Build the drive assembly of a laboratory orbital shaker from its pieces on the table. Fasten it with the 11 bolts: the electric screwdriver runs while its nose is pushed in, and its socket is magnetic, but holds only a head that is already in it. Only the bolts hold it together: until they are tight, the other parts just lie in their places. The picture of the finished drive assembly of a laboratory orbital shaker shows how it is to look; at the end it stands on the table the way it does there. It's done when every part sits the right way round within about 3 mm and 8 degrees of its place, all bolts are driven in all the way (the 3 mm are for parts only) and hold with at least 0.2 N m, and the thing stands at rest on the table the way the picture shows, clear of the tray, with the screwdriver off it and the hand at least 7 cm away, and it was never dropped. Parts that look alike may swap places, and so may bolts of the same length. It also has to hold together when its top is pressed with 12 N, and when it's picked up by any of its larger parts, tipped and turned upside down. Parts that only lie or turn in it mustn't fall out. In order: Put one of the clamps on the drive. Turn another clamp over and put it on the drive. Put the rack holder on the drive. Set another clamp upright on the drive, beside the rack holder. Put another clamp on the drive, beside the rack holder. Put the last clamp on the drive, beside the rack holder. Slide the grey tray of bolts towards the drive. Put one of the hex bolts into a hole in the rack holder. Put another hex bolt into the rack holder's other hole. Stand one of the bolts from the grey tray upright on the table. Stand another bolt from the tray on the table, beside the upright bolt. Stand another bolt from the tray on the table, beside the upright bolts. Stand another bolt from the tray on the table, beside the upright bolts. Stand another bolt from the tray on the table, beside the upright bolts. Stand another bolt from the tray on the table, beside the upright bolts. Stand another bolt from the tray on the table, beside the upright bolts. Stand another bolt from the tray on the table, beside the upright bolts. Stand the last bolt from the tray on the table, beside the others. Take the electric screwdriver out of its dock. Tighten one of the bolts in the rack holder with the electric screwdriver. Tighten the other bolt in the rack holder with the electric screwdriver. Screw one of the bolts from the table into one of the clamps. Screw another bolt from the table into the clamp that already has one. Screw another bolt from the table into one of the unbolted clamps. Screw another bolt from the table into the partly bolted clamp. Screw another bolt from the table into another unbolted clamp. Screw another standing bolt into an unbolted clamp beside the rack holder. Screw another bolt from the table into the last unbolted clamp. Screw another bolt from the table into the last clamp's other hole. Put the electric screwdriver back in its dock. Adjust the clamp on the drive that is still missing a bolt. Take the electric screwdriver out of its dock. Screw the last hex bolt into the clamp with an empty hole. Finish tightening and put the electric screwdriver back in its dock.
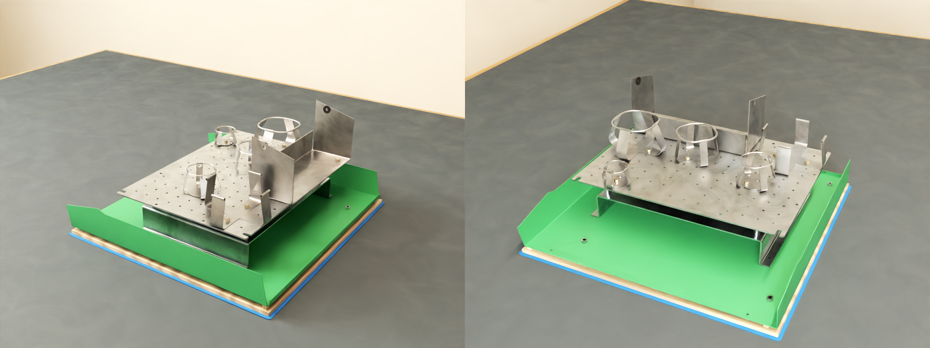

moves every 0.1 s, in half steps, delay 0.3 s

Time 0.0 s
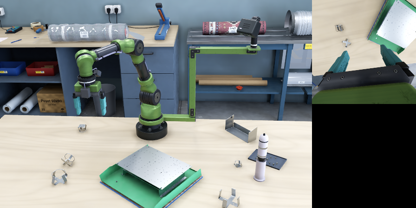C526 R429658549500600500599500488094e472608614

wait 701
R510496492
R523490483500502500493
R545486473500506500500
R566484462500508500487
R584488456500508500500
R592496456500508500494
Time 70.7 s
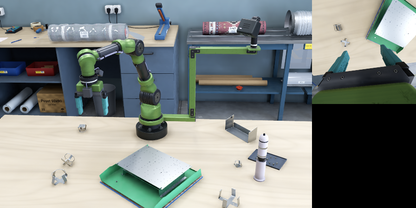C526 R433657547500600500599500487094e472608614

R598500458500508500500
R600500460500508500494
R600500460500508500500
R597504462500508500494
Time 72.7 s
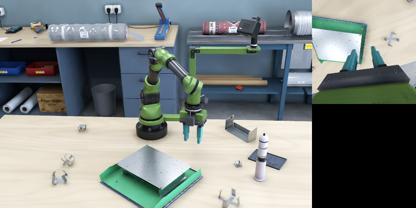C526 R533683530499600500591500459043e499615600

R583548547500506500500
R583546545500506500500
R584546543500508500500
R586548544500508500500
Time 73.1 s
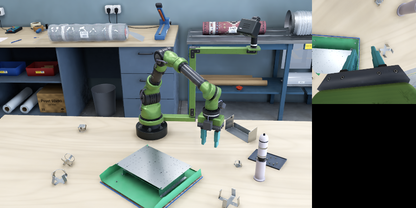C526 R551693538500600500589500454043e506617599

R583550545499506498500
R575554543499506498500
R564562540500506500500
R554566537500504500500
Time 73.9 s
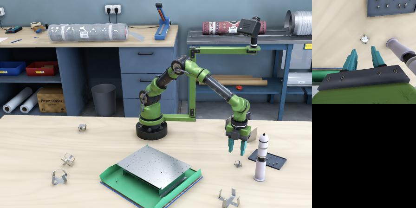C526 R583717556499600500584500446043e525626598

hold
hold
hold
hold
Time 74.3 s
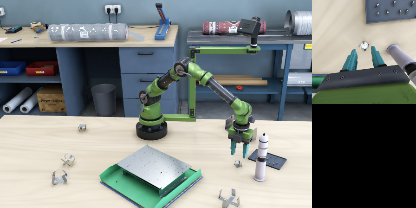C526 R585721558500600500584500445043e528629598

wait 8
R498506499
R498520499
R499530498
R499536498
R498534499
R500528500
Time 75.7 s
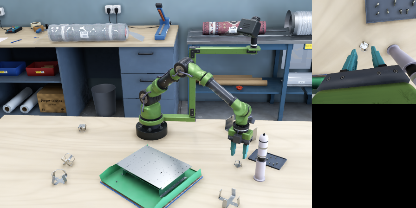C526 R585722558500600500584500445043e528629598

R500520500
hold
hold
hold
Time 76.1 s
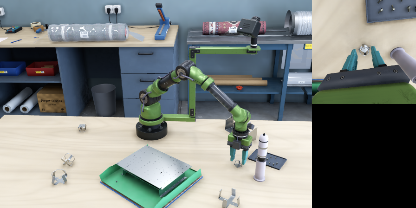C526 R585729558500600500584500445043e530632596

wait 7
R500500500499500502460
R500500500500500500460
R500500500500500500460
hold
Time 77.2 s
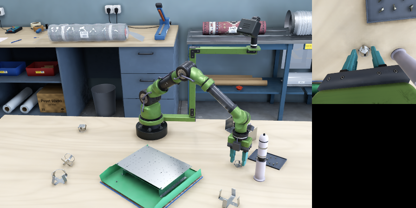C526 R585730558500600500584500445043e530633596

R500500500500500500460
hold
hold
hold
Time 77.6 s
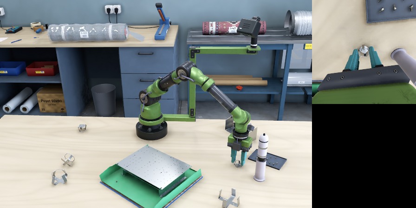C526 R585730558500600500584500445028e530633596

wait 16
R500498500
R498486501
R496468499
R490446491500504500500
R479432484500510500500
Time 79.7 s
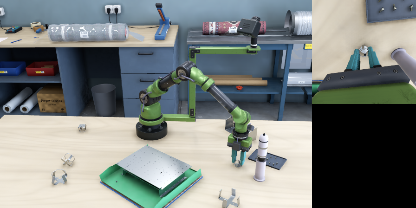C526 R585730558500600500584500445028e530633596

R462430473500516500500
R445442467499522502500
R432462461501528502500
R423480456502534501500
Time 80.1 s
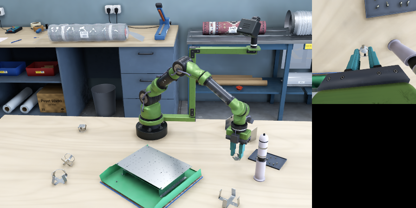C526 R581718556500600500581500441028e526628598

R415488452500536500500
R412490451500536500500
R409492455500536500500
R404494456499538502500
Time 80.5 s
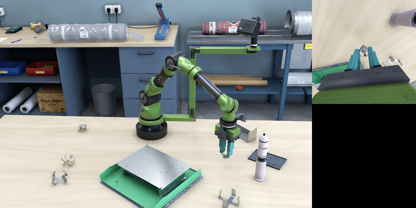C526 R566711547500600500566500425028e519622599

R403492461499538502500
R403492468500538500500
R402490472500538500500
R402492478499538502500
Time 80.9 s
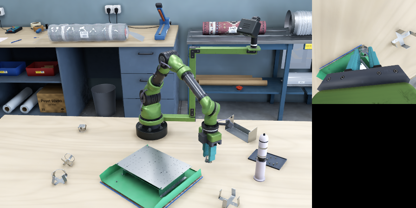C526 R546709537500600500543500410028e511619598

R401492484499540502500
R398494487500540500500
R395494490500540500500
R395496497502540501500
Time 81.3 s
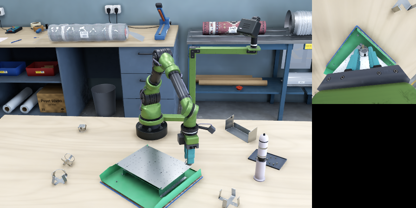C526 R525707532499600500515500401028e504617598

R398496504502540501500
R398496510499540502500
R399496512499540502500
R398498516500542500500
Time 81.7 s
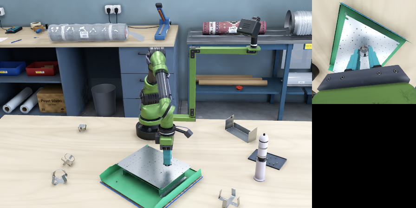C526 R502706530500600501485501401028e497614599

R400498519500542500500
R404500520500540500500
R418510521502534501500
R432520521502528501500
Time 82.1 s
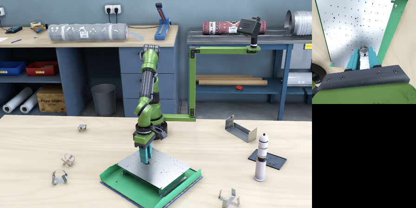C526 R481705534500600501455500410028e491613601

R455524515499520502500
R475524508499512502500
R491516504
hold
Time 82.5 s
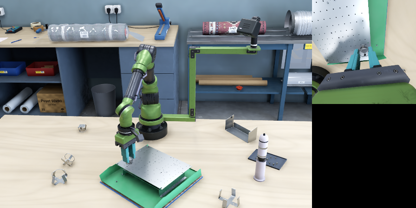C526 R464708538500600501435501424028e487612601

hold
hold
hold
hold
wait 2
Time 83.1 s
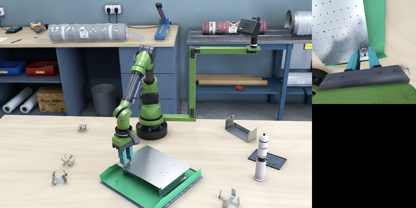C526 R462711539499600501433500426028e486613600

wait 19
R501504498501500498500
R501506496
R501506496
hold
hold
hold
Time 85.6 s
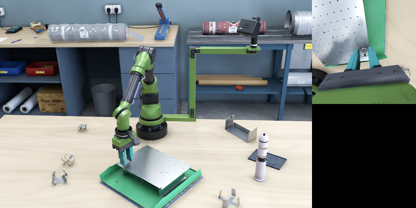C526 R462711538500600501433501426028e486614599

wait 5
R500504500
R500506500
R500506500
R499506502
hold
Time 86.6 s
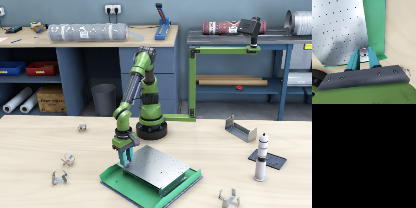C526 R462712538500600501433501426028e486614599

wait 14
R499504502502500501515
R499504502502500501506
hold
hold
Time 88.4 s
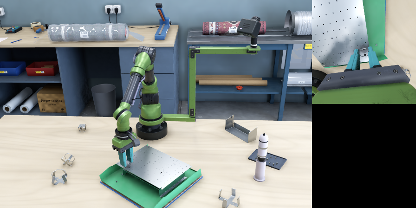C526 R462712538500600501433501426028e486614599

hold
hold
hold
hold
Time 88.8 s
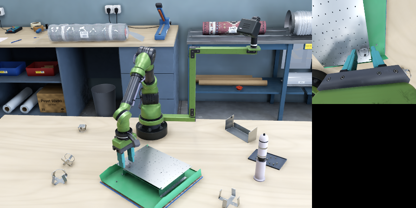C526 R462713538500600502433501426039e486614598

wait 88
R500498500
R500484500
R498468499
R494454500
R486450505500500500506
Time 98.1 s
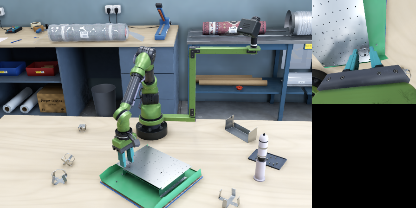C526 R462712538500600502433501426034e486614599

R468458510500502500500
R447472519501502502500
R430488537503502503500
R420496551503502503503
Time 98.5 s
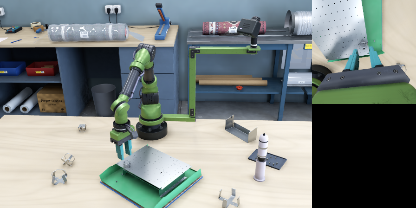C526 R460703539500600502433501426034e486612602

R416498558503504503500
R414498558505504505503
R416502558
R417504561503502505504
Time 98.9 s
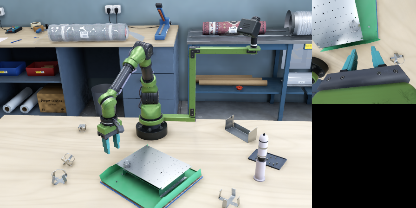C526 R445700547498600503432501427043e482610606

R420504568505504505500
R423506572505504505503
R428508576503504503500
R434508577503504503503
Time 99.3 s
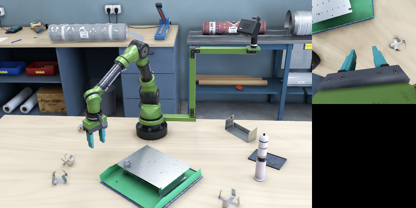C526 R427700560495600506430501429050e478610608

R439510581505502505500
R444514584505502505503
R445518589503504503500
R447518589503504503500
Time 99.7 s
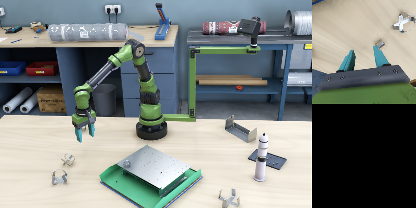C526 R412702577493599509428501431056e473609610

R454518593505502505500
R460518595505502505500
R466516595505504505500
R472514596505504505505
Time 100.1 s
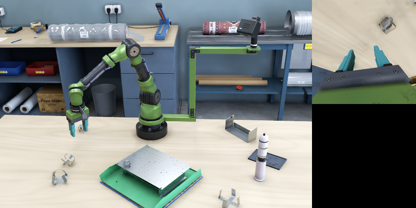C526 R400706596490599512426501432059e469609613

R477514600
R483514601503504503500
R486514600505504503497
R488516598505504503500
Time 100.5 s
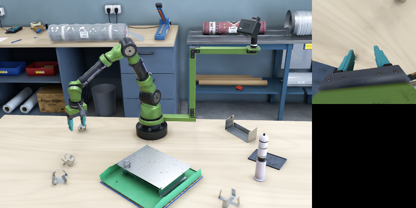C526 R393709617487598515425500434059e465609616

R494526594505504503500
R499532582503502503500
R500530560503502503500
R503522536
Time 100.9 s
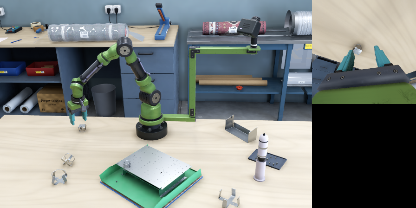C526 R391713638485597518423500436061e461609620

R502512515
hold
R500500500
hold
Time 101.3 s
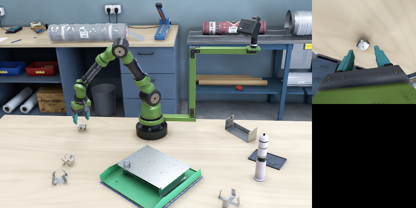C526 R391719650484597520422500437061e456611622

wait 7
R500506500
R499518502
R499530504502500501500
R499536504
R497534503
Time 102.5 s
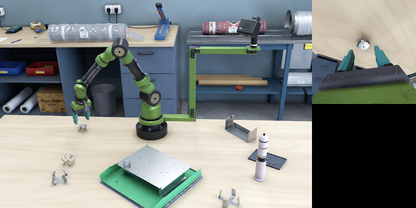C526 R391719650484597520422500437061e455611622

R497528503
R498520501
hold
hold
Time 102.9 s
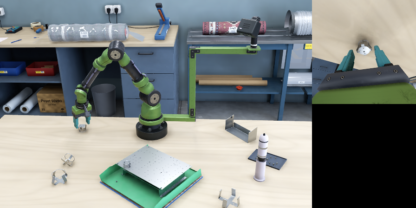C526 R391726651484596521422501437061e450614621

hold
R500500500
hold
hold
hold
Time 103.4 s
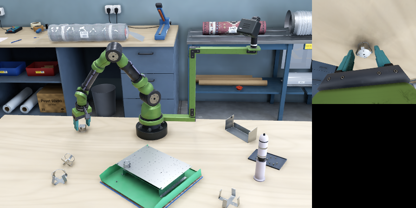C526 R390729651484596521422501437061e448615621

R500500500500502500460
R500500500500500500460
R500500500500500500460
hold
R500500500500500500460
R500500500500500500490
R500500500500500500490
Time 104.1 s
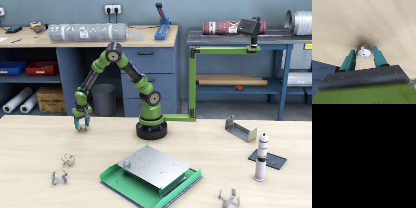C526 R390729651484596521422501437048e448615621

R500500500500500500490
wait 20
R500498500
R502484501
R501468498
R499456487497504497500
R498456470491508494500
R498470446483512487500
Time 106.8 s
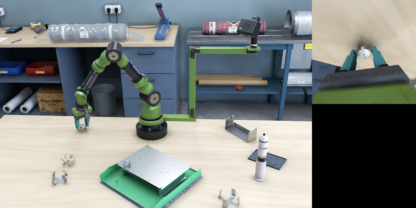C526 R390727651484596521422501437047e449615621

R498486423476518481500
R501496403468524479500
R503498387462526479500
R507498382460526479500
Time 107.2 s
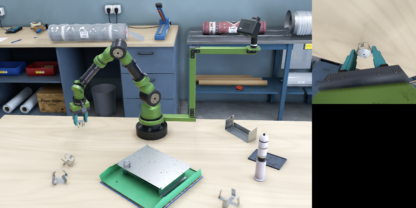C526 R390719644489598515419500441047e454612621

R511498383460526481500
R517496382459528485500
R523494384458528487500
R529494386458526489500
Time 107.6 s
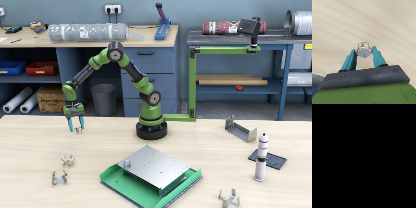C526 R391718622506599490410501457047e450615620

R532494388457526491500
R537494392456526492500
R541494395456526494500
R548492399457526497500
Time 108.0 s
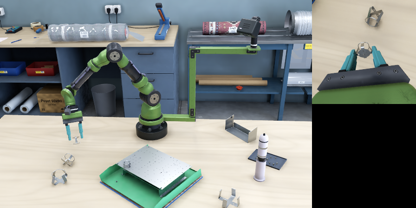C526 R395717597511591460403501476047e449615620

R551492402459526499500
R551496412461524500500
R545506425465522501500
R536532441473518501500
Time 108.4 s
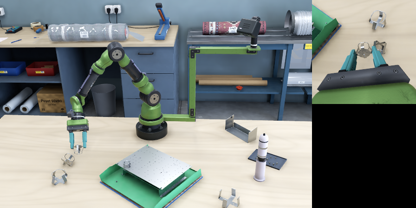C526 R404716573504573431400501495047e451614620

R528554458481512501500
R517554476489508501500
R509542488495504503500
R505524495498502501500
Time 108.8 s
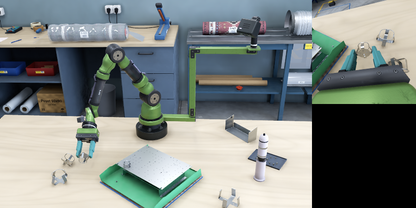C526 R414718557492553416401501510047e449617616

hold
hold
hold
hold
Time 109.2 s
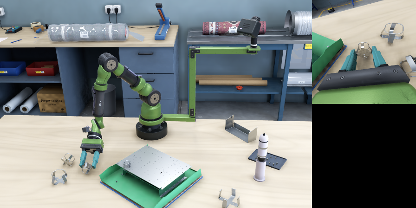C526 R416727553488548413401501514047e442624610

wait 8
R500502500
R501508498
R502514499
R502512499
R501508498
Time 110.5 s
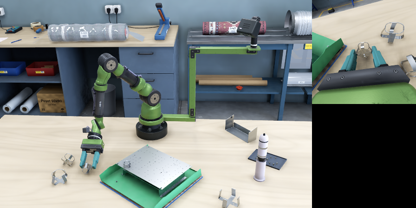C526 R416727553488548413401501514047e442624610

hold
hold
hold
hold
hold
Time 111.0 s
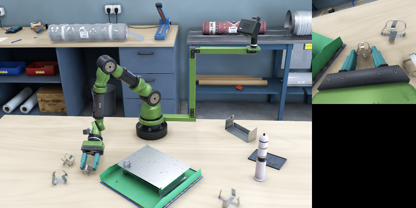C526 R416729553488548413401501514047e440626608

hold
hold
R500504500500500500514
hold
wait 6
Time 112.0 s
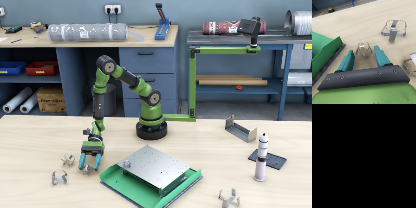C526 R416730553488547413401501514061e440626608

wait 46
R501496502
R502484509
R504472518502500499500
R504464522506500500500
R503466519515500498500
R500482506528500495500
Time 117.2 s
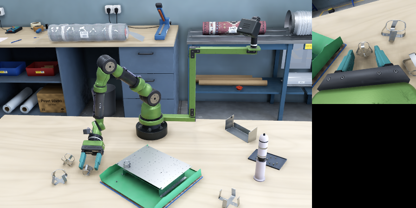C526 R417728553488548413401501514061e441625609

R500498494541500492500
R498506491545500493500
R498506491543500493500
R498504491543500495500
